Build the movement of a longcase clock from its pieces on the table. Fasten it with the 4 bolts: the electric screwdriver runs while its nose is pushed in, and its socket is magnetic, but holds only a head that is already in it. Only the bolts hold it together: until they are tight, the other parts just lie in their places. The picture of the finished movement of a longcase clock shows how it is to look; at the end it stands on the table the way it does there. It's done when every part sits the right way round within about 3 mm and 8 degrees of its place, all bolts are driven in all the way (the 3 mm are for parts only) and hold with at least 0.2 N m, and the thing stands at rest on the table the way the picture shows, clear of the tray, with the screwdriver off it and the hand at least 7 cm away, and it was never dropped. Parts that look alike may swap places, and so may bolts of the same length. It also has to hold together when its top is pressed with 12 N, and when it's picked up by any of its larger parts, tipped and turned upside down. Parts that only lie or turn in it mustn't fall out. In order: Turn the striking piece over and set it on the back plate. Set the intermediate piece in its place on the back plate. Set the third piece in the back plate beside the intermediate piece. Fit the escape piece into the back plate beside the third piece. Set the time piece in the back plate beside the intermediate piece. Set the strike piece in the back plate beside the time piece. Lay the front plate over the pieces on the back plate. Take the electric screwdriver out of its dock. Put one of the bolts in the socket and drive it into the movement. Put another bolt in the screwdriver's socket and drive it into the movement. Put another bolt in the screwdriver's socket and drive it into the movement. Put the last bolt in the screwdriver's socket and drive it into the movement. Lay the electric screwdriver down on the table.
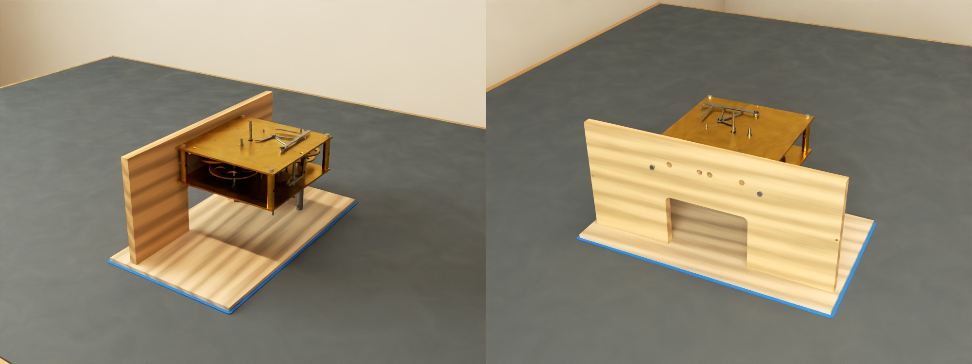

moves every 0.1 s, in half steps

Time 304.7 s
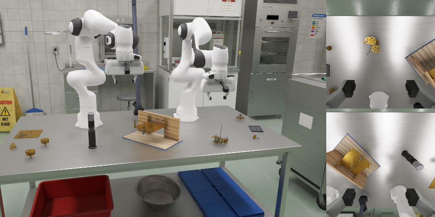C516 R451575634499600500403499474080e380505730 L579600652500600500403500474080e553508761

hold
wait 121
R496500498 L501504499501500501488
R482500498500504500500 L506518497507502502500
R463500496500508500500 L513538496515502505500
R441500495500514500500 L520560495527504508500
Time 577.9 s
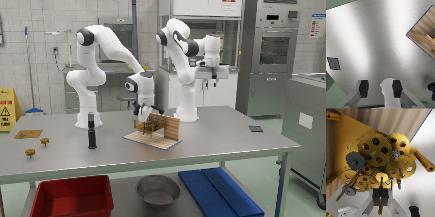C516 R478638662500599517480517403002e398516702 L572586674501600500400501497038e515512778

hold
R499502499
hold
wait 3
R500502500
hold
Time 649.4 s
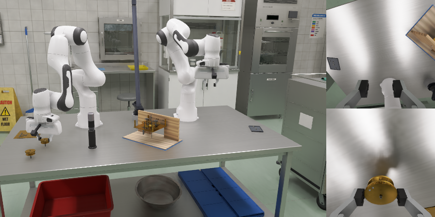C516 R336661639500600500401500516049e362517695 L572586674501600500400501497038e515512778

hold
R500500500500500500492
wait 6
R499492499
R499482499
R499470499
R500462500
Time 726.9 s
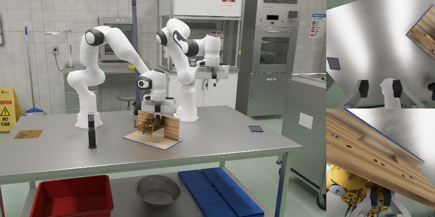C516 R495637676500600500600500494009e407517709 L572586674501600500400501497038e515512778

hold
R501502501
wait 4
R500502500
hold
hold
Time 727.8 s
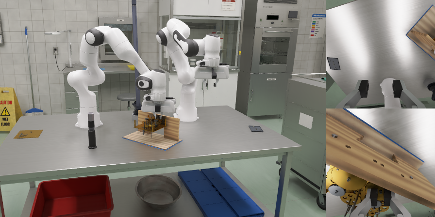C516 R495638676500600500600500494009e407517709 L572586674501600500400501497038e515512778

hold
hold
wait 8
R500502500500500500497e491504481
hold
hold
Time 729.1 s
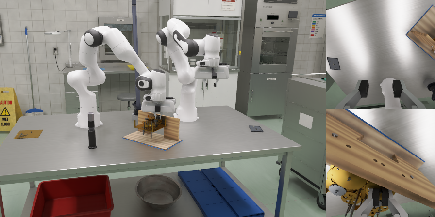C516 R495638675500600499600500494004e406517707 L572586674501600500400501497038e515512778

R501502501501498499497
hold
R500502500500500500500
R500502500500502500505
hold
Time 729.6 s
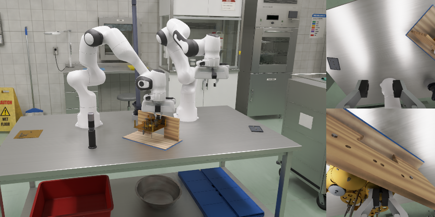C516 R495638676500600500600500494004e406517707 L572586674501600500400501497038e515512778

hold
hold
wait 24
R499502501499502499500
R499502501499506499500
R499502501499506499500
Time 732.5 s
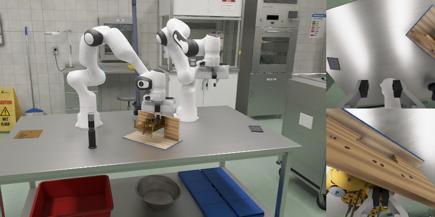C516 R495638676501600499600499491004e406517707 L572586674501600500400501497038e515512778

R500502500500504500500
hold
hold
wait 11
R499502499
hold
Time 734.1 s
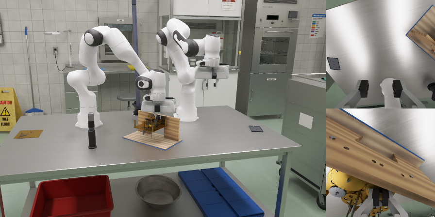C516 R495638676501600499600499491004e406517707 L572586674501600500400501497038e515512778

R499502496
R499502496
hold
hold
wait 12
R499500501503500500500
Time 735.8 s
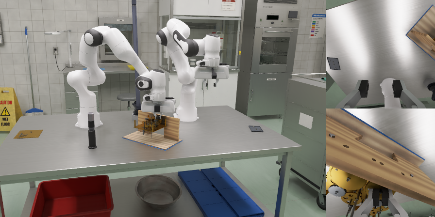C516 R495638675501600499600499491004e406517707 L572586674501600500400501497038e515512778

R499500501506500500500
hold
hold
hold
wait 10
R500498500
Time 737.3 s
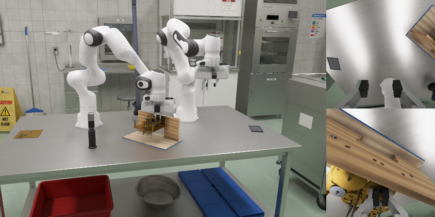C516 R495638675501600501600499491004e405517706 L572586674501600500400501497038e515512778

hold
R501498499
hold
hold
hold
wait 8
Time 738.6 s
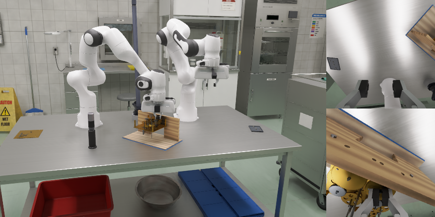C516 R495638675501600501600500490004e405517706 L572586674501600500400501497038e515512778

hold
R500498500500500500514
R500498500500500500503
R500498500500500500506
hold
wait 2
